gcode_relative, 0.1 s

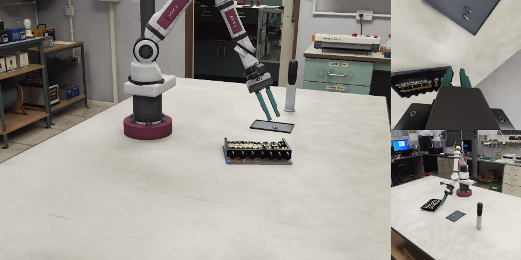R 420 87 87, 49 -21 -84, 82 43 37, 19. Camera 661 -1350 532, -32 89 -33, 94 34 1

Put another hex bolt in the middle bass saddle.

G91 G1 X0.7 Y8.2 Z-0.5 A1.8 B1.8 C-1.4 S18.8
